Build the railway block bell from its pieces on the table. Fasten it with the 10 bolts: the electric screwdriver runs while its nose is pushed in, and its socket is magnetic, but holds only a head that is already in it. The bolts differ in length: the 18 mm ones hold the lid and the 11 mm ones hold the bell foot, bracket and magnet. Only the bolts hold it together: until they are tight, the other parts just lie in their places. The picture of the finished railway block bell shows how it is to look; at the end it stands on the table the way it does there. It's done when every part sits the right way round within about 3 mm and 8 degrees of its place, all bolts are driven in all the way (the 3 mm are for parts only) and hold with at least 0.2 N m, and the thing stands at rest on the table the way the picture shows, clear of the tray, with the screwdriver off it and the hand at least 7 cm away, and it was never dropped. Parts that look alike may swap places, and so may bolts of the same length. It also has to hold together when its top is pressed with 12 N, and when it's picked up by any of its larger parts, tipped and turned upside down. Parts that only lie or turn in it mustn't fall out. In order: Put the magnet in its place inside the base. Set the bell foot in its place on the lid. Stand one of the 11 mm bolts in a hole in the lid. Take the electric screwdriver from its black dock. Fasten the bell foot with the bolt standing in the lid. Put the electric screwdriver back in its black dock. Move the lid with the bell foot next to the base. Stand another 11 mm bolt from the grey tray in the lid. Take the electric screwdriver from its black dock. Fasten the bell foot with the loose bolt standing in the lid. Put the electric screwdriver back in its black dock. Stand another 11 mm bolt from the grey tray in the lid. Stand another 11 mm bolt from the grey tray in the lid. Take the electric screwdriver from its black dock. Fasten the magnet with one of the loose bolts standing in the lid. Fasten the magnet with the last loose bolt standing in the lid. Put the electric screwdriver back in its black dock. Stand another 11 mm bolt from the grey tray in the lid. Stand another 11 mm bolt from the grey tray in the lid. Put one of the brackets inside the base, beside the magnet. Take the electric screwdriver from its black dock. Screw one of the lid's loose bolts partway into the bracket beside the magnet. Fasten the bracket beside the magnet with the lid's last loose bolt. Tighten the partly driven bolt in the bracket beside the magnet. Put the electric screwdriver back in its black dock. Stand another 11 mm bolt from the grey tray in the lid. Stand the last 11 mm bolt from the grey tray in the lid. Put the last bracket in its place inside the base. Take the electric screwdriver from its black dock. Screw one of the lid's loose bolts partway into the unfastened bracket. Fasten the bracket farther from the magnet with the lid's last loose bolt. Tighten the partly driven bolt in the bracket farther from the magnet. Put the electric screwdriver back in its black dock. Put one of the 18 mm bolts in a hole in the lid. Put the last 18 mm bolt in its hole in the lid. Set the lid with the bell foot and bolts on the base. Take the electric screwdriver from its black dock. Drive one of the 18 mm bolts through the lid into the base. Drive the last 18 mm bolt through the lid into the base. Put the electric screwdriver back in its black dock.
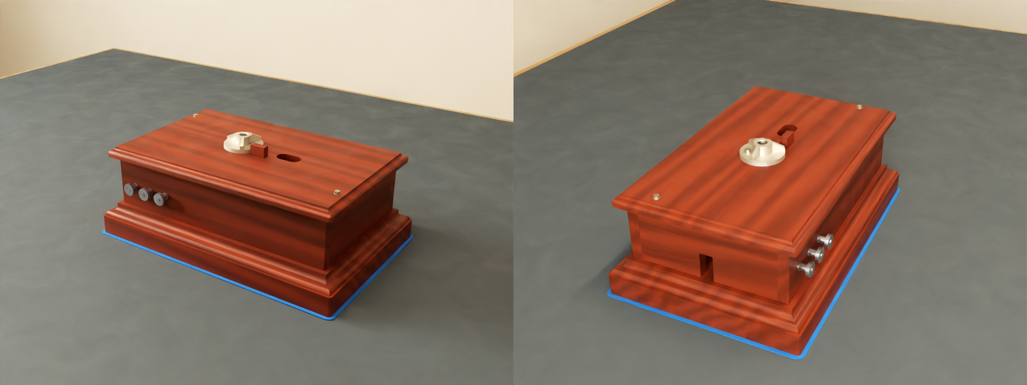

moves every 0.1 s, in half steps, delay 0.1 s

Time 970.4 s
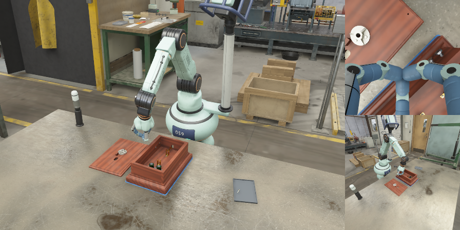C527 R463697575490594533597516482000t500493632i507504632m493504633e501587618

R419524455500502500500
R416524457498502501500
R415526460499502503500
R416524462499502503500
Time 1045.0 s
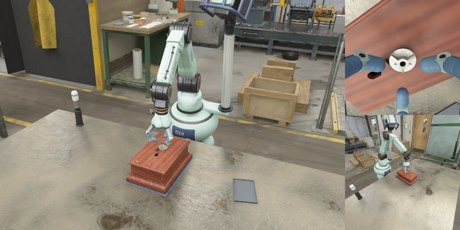C527 R492688557501600502600499507050t500467634i528517634m471517634e512578627

Rt500471514i528516514m472516514
Rt500462511i533519511m467519511
Rt500465504i528516504m472516504
Rt500478499i518510499m482510499
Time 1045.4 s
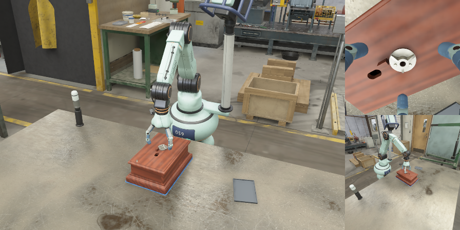C527 R492688557501600502600499507128t500428649i562536649m438536648e512578627

Ri509505498m491505498
hold
hold
hold
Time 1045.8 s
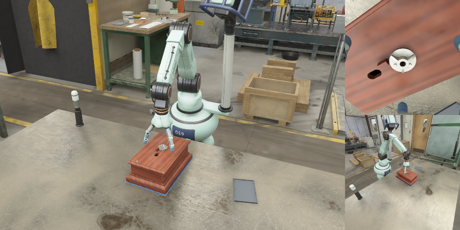C527 R492688557501600502600499507142t500418647i571541647m429541647e512578627

R500496500t500502500i499500501m501499501
R496486502500502500500t500501500i499500500m501500500
R491478509500506500500t500504500i496498500m504498500
R472474525500512500500t500505502i492495503m508495503
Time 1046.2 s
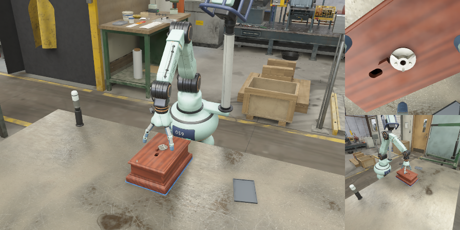C527 R491685558501600502600499505142t500420647i569540647m431540647e512577628

R453474539500518500500t500513503i483490505m517490505
R438476549500522500500t500521504i473484505m527484505
R429480556501522502500t500519502i475485502m525485502
R424480558501522502500t500515501i479488500m521488500
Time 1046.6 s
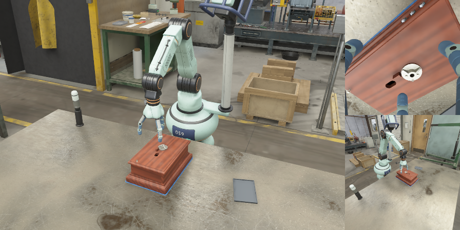C527 R478680569501600501599499490093t500440651i545526652m455526652e510574636

R425480560503522501500t500509499i489494498m511494498
R426484562503524501500t500514496i485491493m515491493
R425486560501524502500t500500496i510506495m490506495
R424486558501524502500t500490497i519511497m481511497
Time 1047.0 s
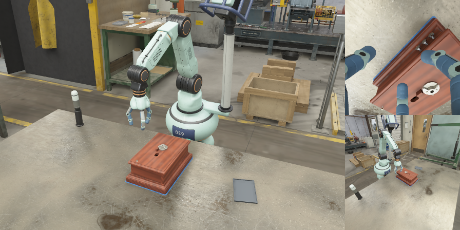C527 R461676582502600501596499472061t500454648i530517647m470517647e508572641

R423484557501526502500t500503498i507504499m493504499
R423484557501526502500t500497499i508505499m492505499
R421484562501526502500t500504499i499499499m501499499
R421482562501526502500t500499500m499501500
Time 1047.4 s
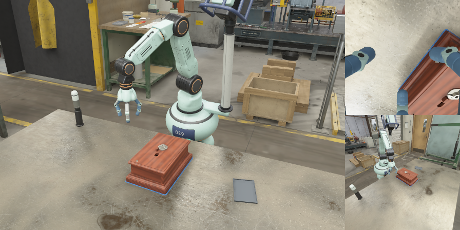C527 R444673595502600501589499454087t500449647i544526647m456525646e505572644

R422482559501526502500t500505500i496498500m504498500
R423484557503526501500t500503500i496498500
R421486557503528501500t500509499i488493499m512493499
R424486558501528502500t500517497i479488495m521488495
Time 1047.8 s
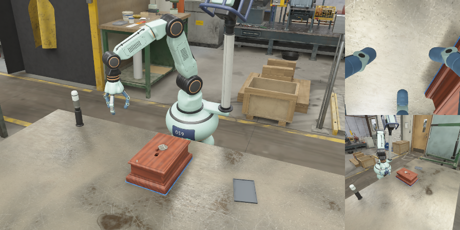C527 R427669608502600501577499436076t500453646i540523646m460523646e498574645

R431488559501526502500t500519496i477487494m523487494
R430486560501528502500t500522494i475486491m525486491
R428484561501528502500t500495503i509505504m491505504
R427484559501526502500t500489504
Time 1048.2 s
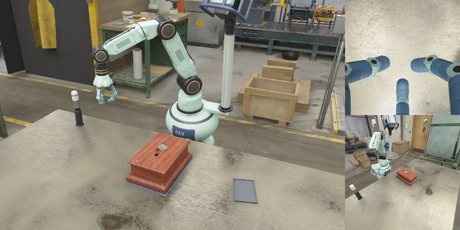C527 R411665622502600500562499421026t500475642i516509641m484509641e489577647

R426486557501526502500m482510506
R427486559501526502500
R430486560500524500500
R427486559500524500500
